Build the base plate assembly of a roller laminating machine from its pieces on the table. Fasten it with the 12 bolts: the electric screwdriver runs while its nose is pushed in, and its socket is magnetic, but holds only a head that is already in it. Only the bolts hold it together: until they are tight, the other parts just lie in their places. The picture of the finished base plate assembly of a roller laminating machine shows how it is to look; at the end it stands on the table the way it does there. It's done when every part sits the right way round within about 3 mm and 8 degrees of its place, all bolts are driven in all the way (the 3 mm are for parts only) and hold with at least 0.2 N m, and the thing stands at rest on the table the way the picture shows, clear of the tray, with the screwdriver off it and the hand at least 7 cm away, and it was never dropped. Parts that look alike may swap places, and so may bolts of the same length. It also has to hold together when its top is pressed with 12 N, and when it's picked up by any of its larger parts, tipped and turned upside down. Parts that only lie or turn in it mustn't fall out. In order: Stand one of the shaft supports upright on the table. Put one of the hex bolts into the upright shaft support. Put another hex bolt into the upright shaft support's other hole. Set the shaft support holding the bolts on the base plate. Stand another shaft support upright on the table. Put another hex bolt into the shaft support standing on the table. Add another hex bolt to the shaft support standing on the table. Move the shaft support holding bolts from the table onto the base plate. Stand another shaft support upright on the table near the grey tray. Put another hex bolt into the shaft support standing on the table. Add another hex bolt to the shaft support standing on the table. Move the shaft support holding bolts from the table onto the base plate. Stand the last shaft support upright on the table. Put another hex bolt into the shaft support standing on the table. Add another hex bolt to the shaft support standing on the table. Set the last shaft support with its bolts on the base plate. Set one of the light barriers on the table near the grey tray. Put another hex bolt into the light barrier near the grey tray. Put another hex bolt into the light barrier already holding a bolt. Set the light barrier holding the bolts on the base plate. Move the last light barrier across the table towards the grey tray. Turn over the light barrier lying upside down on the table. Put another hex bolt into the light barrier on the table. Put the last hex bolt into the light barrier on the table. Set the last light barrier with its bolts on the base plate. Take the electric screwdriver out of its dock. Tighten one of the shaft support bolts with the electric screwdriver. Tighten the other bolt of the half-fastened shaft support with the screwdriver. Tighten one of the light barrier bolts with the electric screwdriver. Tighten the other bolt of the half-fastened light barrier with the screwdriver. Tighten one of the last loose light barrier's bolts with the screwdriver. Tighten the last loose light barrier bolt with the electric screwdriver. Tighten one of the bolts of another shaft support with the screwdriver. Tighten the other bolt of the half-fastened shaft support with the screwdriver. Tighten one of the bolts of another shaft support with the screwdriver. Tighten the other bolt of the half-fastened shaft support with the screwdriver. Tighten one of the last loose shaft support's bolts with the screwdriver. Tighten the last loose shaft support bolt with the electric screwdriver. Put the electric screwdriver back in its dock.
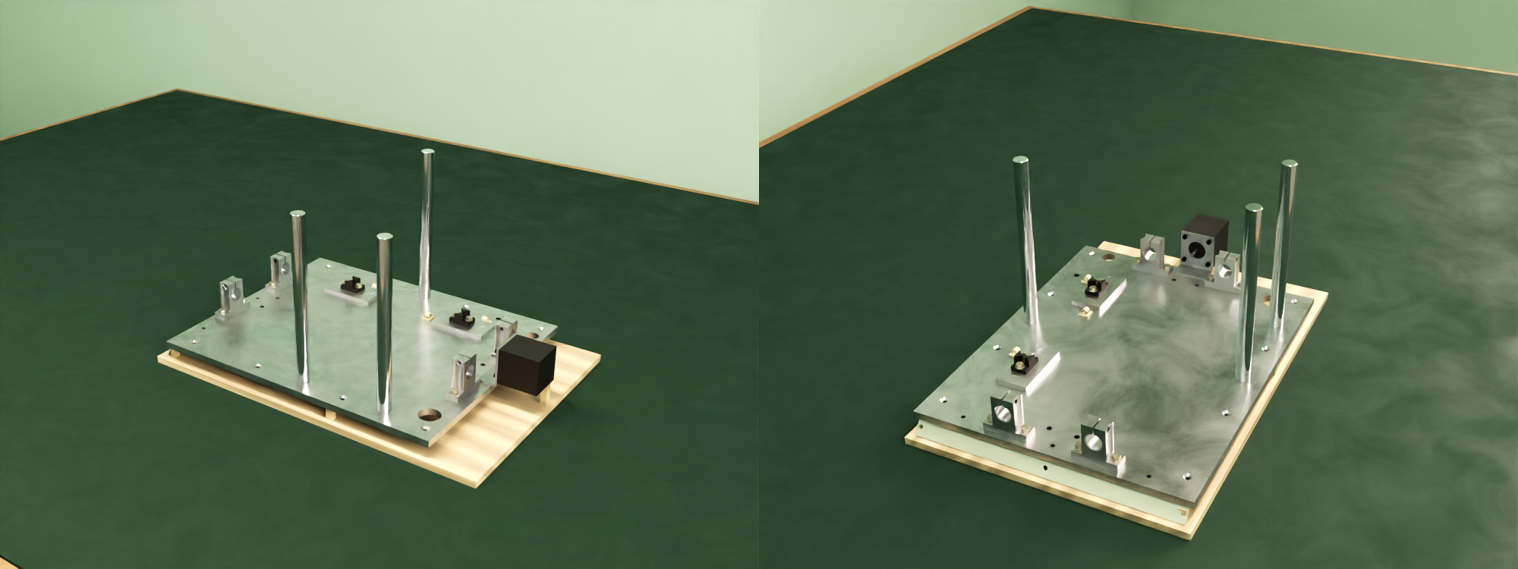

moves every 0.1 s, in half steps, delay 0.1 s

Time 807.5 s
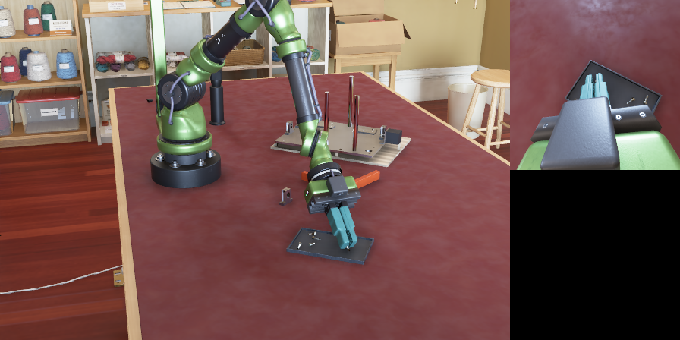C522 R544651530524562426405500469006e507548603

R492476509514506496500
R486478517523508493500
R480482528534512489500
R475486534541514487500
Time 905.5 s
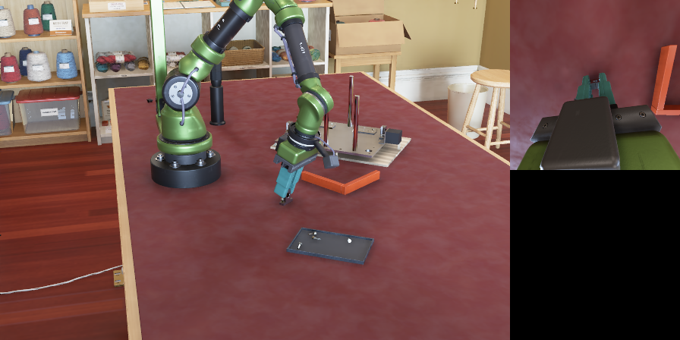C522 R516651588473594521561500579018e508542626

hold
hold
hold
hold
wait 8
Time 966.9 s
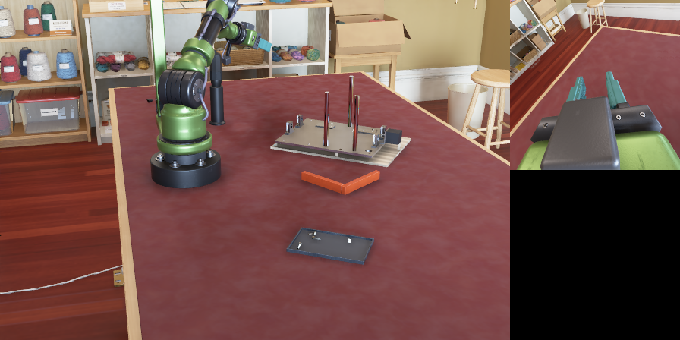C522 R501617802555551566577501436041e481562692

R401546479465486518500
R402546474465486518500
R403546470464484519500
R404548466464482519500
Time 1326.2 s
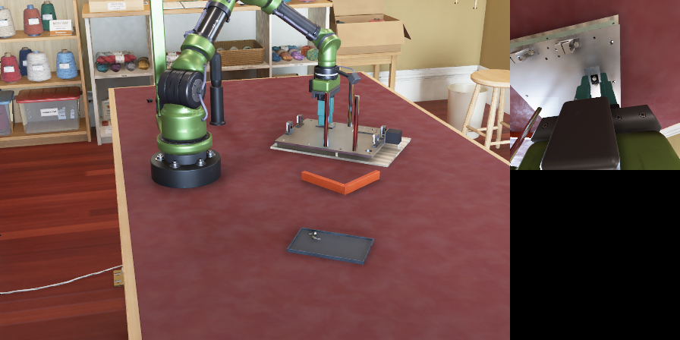C522 R551648703500600500546500589021e488551679

R501486498
R500478500
R499468504500500500511
R495456509502500501500
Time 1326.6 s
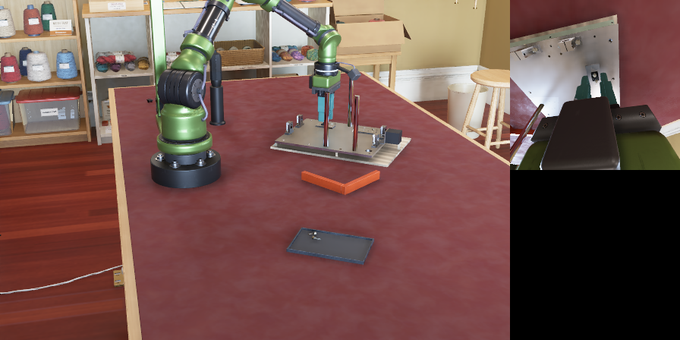C522 R551644704500600500546500589021e487549678

R488450521506502505500
R481448539512502510500
R470448558518504512500
R459448575525506517500
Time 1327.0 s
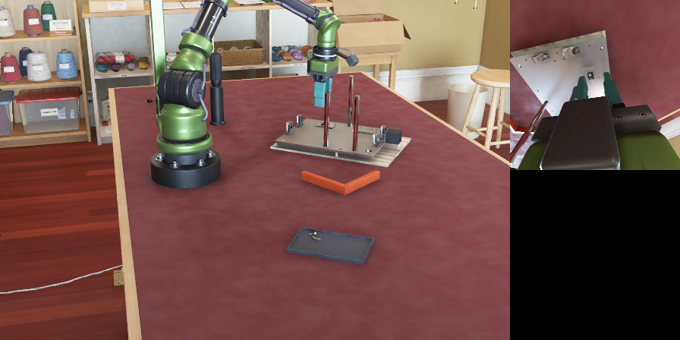C522 R547633711495599509547495588032e485545675

R454454589529506521500
R454460591531508522500
R451464592532510524500
R448468592532510524500
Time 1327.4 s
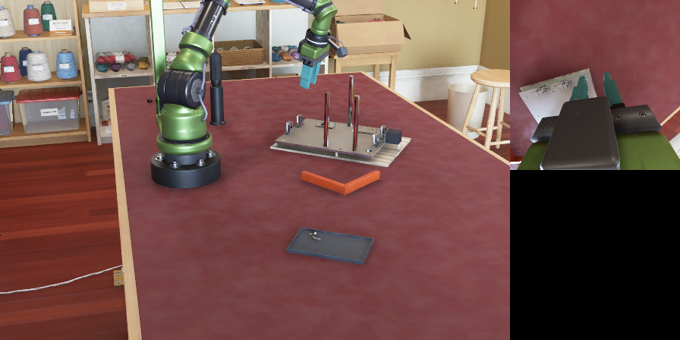C522 R536624730480593531554484582032e486544673

R445468592534510525500
R441468594534512528500
R440466593533514529500
R440466593533516529500
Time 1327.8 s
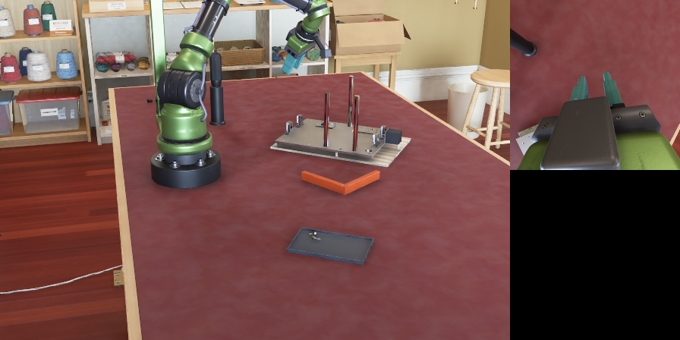C522 R524617750467578554565477573032e487544673

R441466594533520532500
R446468595533522535500
R449468595532526539500
R453466593531530541500
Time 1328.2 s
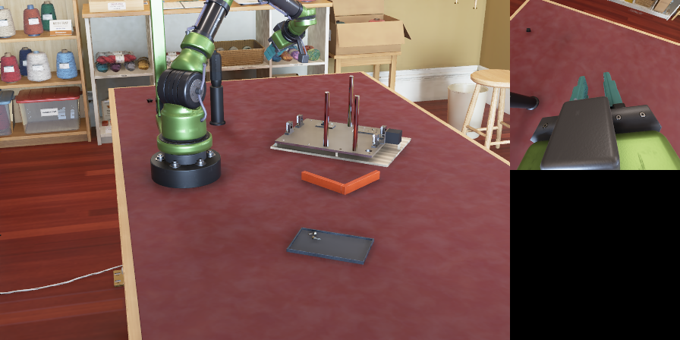C522 R512610771461553576581481555032e488546675

R458466587530532542500
R466470580527536546500
R476476571523538547500
R482480563519540549500
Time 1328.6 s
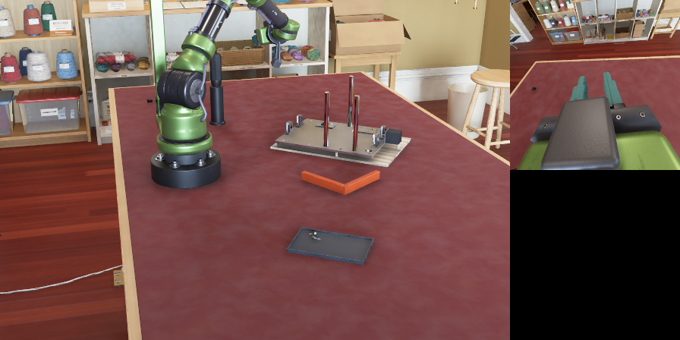C522 R504603788470524592595502530032e488549678

R487486557514540550500
R491492549510540552500
R497494542507540552500
R502498535504540552500
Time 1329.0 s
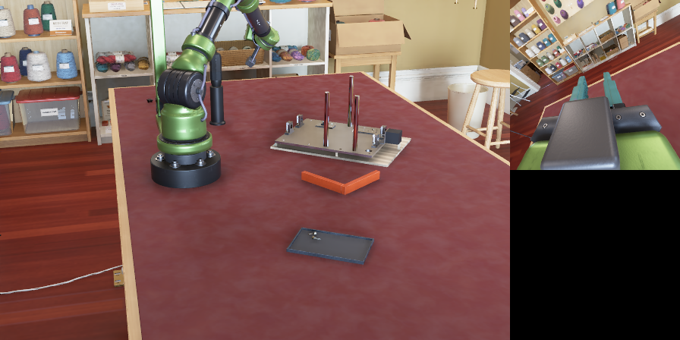C522 R502600799493509599593537504032e486551681

R503502528500538554500
R501506521497538554500
R496510517494536555500e478498508
R490512512494534555500e489500504
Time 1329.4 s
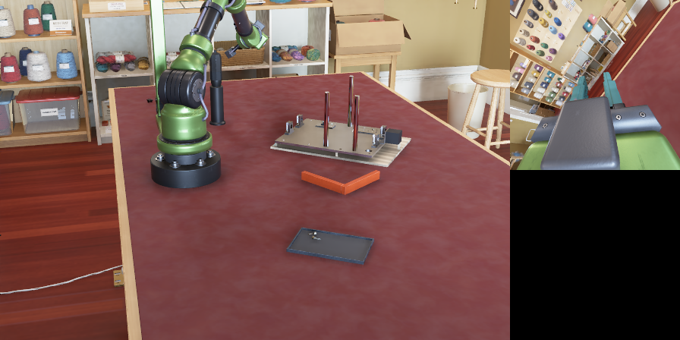C522 R502601805518514597564573477032e481551684

R482518506493530556500e492498501
R475520503490528556500e486496501
R467522499489526555500e480494502
R460524496488522552500e477494502
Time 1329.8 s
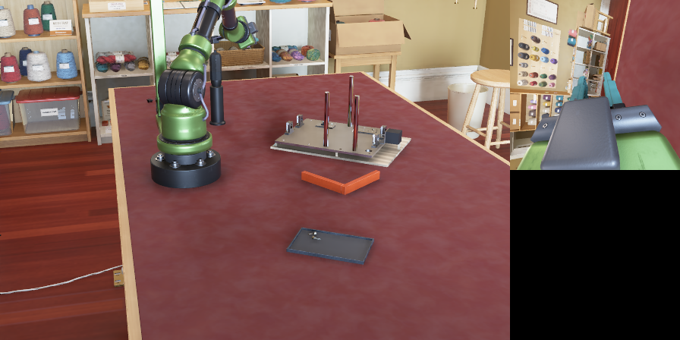C522 R496606805528531591524589462032e478551685

R451526494490520551500e475494503
R443528494487518551500e476496504
R432532491485516553500e487500503
R422534488485514553500e512506502
